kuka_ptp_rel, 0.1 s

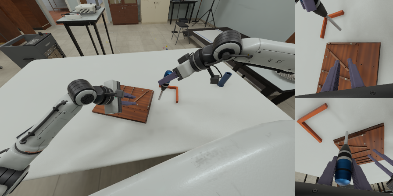R joints 99 79 -95 130 -98 54 -151, 468 -231 175, 52 36 -77, -45 88 11, 37. L joints 48 21 -55 110 51 -75 138, 472 -65 83, 30 -58 -76, -85 19 -49, 23. Torso joints 286. Base. Head -20 50. Camera 143 -26 490, 60 -22 -77, -34 -94 0

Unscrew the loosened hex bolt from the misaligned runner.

R: PTP_REL {A1 -0.15, A2 0.69, A3 0.60, A4 0.33, A5 -1.20, A6 2.86, A7 0.96}
R: GRIP(27.4)
L: PTP_REL {A1 1.58, A2 -0.93, A3 -1.39, A4 -1.84, A5 0.72, A6 -1.11, A7 -3.03}
SET_torso({t1 4.8})
